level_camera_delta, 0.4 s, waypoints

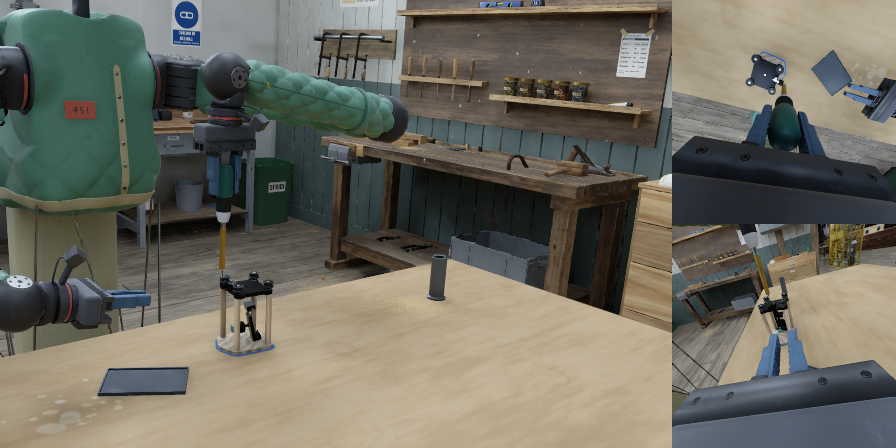R -322 428 1120, 76 15 64, 65 0 -76, 12. L -201 249 1262, -1 100 0, -74 -1 -68, 34. Camera 1344, 1 24 97, 100 -5 0

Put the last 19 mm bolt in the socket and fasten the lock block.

R500500499500500500500 L515506521500506500490
